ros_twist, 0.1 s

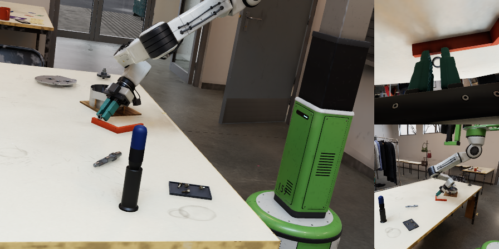R 725 -101 36, 55 38 -74, -58 81 -1, 16. Base. Camera 1056 1662 553, -33 -90 -27, -94 30 17

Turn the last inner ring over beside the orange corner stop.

twist: {linear: {x: 0.022, y: 0.013, z: 0.022}, angular: {x: -0.33, y: 0.54, z: 0.00}}
gripper: {position: 0.014}
cmd_vel: {linear: {x: 0.000, y: 0.000}, angular: {z: 0.00}}
